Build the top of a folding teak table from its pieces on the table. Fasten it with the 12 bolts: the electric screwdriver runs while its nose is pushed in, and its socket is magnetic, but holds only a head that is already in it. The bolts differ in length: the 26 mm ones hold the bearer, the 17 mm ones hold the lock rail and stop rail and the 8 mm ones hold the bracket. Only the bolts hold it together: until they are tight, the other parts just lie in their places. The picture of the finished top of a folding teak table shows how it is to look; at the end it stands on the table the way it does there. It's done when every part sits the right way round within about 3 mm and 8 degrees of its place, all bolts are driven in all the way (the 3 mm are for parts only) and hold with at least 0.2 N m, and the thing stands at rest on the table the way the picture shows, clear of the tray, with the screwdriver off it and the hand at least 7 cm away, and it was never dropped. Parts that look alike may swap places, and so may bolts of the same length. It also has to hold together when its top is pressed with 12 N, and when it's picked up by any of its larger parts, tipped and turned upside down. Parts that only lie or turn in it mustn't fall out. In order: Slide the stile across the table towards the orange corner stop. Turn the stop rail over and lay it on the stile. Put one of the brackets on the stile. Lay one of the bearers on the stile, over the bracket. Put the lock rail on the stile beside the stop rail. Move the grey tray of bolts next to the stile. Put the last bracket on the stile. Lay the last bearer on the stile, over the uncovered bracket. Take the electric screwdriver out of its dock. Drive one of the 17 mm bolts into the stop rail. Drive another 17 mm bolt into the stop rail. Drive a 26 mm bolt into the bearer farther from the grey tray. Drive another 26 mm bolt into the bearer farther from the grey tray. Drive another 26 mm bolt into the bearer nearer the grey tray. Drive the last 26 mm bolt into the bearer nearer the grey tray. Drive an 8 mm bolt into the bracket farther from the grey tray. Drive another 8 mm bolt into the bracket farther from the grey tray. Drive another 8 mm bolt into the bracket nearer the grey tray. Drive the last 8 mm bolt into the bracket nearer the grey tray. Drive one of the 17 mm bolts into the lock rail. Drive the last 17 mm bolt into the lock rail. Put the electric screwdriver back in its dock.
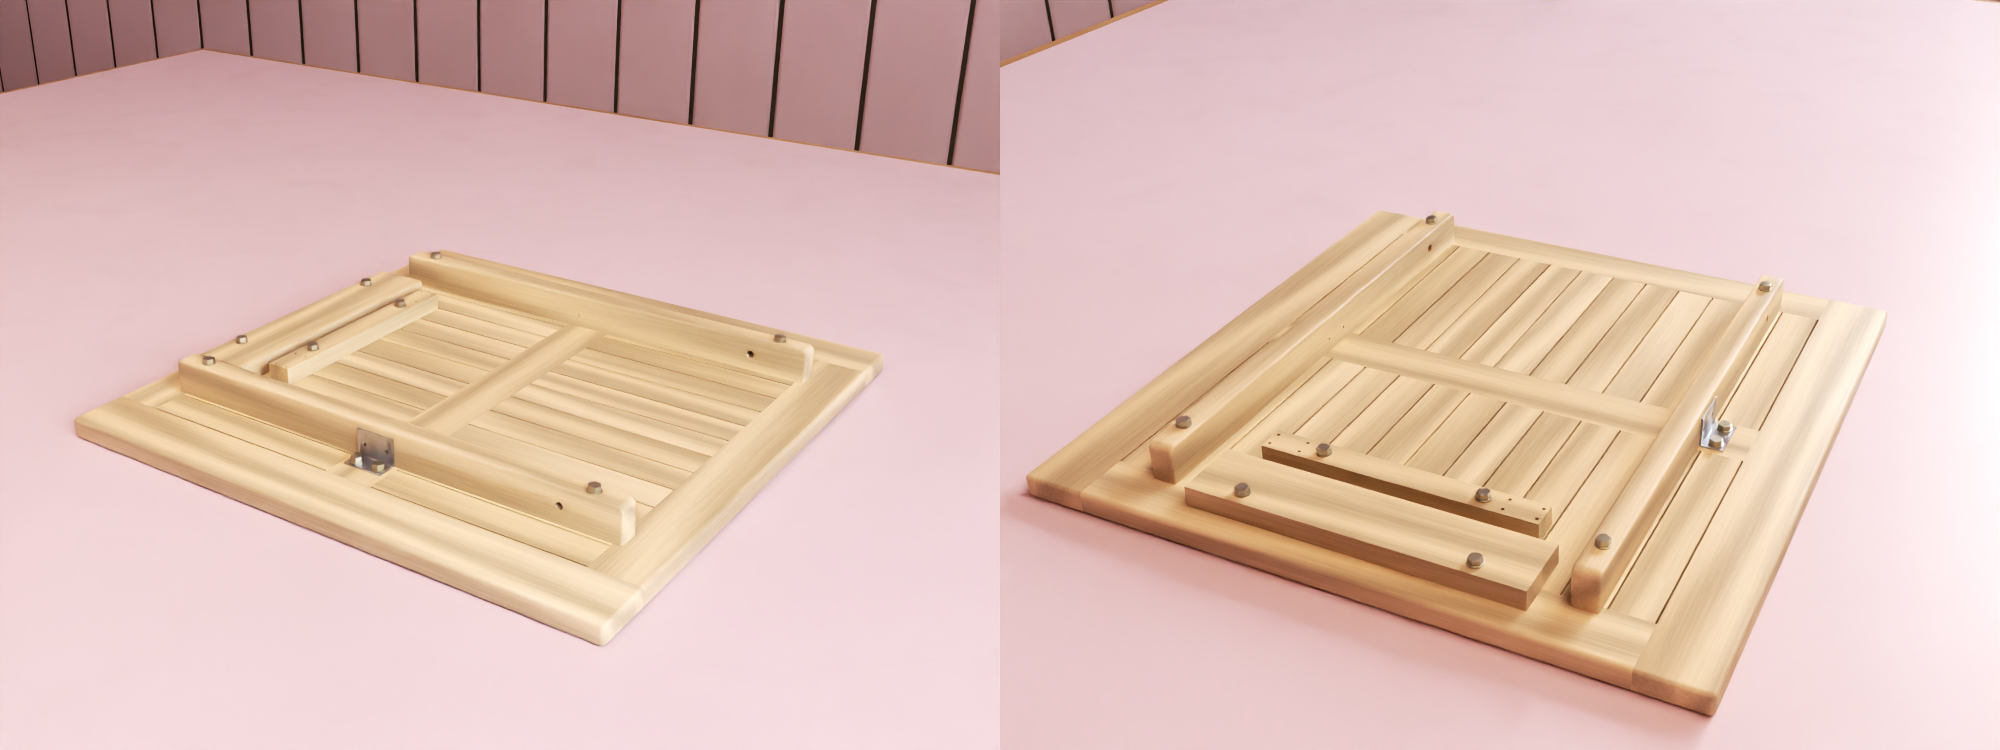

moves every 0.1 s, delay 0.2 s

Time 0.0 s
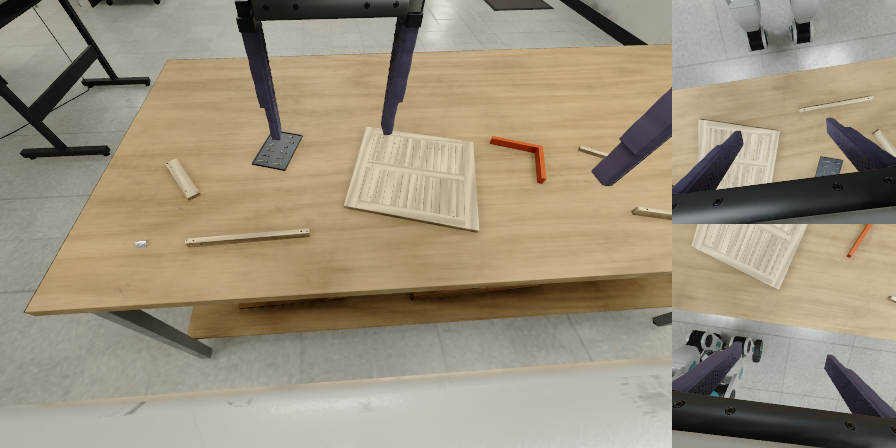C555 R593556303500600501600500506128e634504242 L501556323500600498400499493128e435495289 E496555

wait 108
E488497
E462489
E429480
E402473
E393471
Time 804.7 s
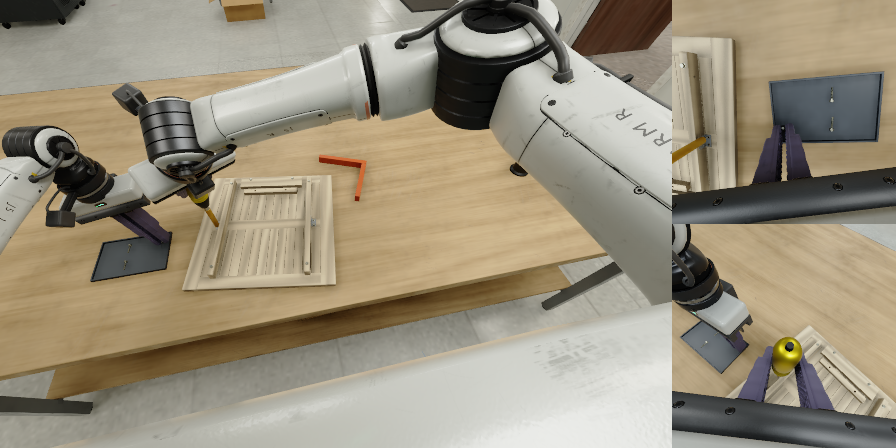C554 R433599340458578546574501567032e534529311 L405634332513599502404513474007e392573254 E488555

L500501499
L499500498
R500500501 L498500496
L497500495
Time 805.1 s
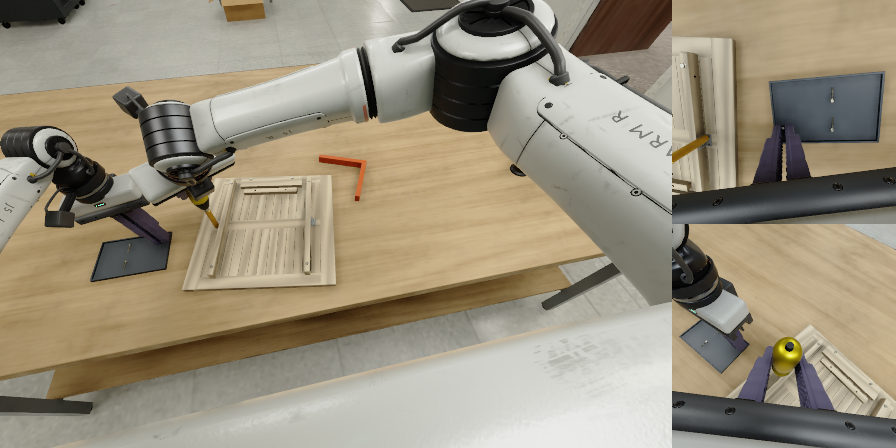C554 R432600340458578546575501567032e534529310 L405634332514599503404514475006e392573254 E488555

L497499495
L497499495
L498499497500500501505
hold
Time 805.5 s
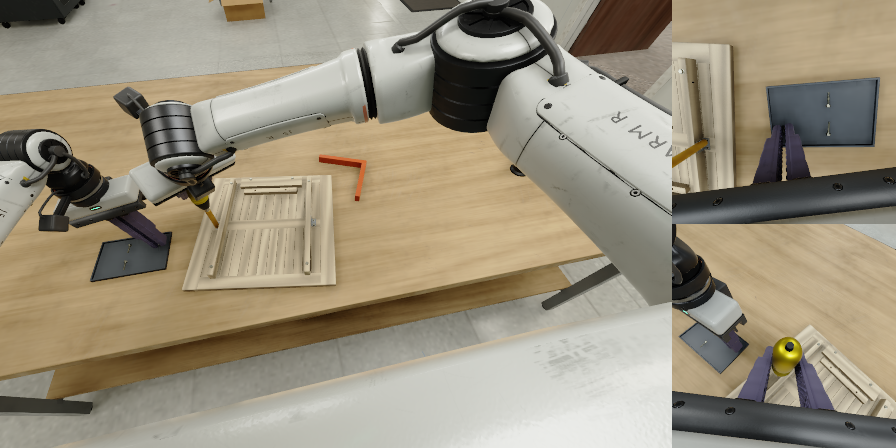C555 R432601340458578546574501567032e534529310 L404634330514599502404514474006e391573252 E488555

L500500500500500500500
hold
hold
hold
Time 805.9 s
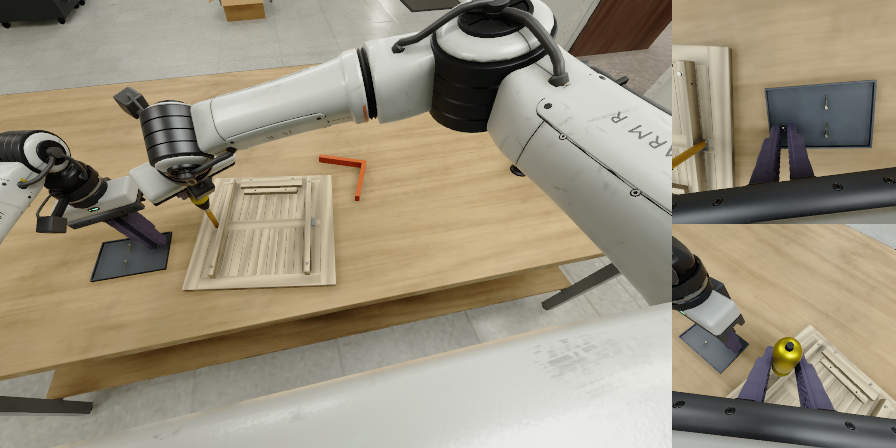C555 R432601340458578546574501567032e534529310 L403634329513599502404513474011e390573251 E488555

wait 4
L500498501500500501503
L499495502499500504500
L499495503498500507500
L500497505497500510496
L499499504498500509500
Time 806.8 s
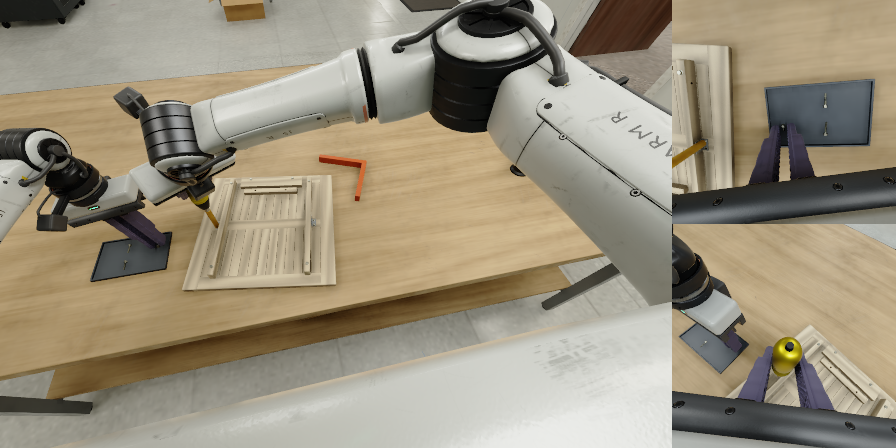C555 R432601340458578546574501567032e534529310 L403633329511599502404511474014e391572252 E488555

hold
L499500500
L500500500e503503501
hold
